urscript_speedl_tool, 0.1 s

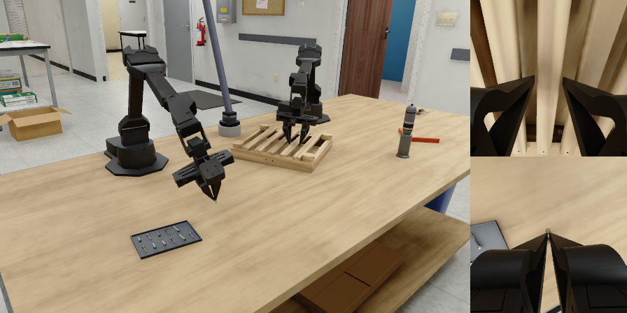R -54 443 819, 26 96 12, 88 -28 38, 2. L 225 458 1279, -1 100 -1, -89 -1 45, 36. Camera 512, 0 37 93, 100 0 0

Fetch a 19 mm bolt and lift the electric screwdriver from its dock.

speedl(in_tool([0.056, 0.222, 0.057, -0.44, 0.08, 0.48]), a=5) # right
rq_move(255) # right
speedl(in_tool([0.000, 0.000, 0.000, 0.00, 0.00, 0.00]), a=5) # left
rq_move(115) # left
